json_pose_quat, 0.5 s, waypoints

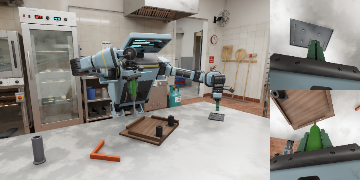R 481 -239 239, -3 8 -100, 36 -93 -9, 34. L 586 361 63, 5 1 -100, 54 -84 2, 2. Base. Camera 1323 -665 421, -87 45 -19, 46 89 -1
{"right": {"position": [0.481, -0.239, 0.239], "rotation": [0.044, -0.982, -0.185, 0.009], "gripper": 0.034}, "left": {"position": [0.586, 0.361, 0.063], "rotation": [0.002, 0.959, 0.283, 0.026], "gripper": 0.002}, "base": [0.000, 0.000, 0.000]}

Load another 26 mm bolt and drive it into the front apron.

{"right": {"position": [0.534, -0.141, 0.262], "rotation": [0.252, -0.931, -0.258, 0.055], "gripper": 0.024}, "left": {"position": [0.558, 0.278, 0.076], "rotation": [0.011, 0.989, 0.072, 0.126], "gripper": 0.004}, "base": [0.000, 0.000, 0.001]}
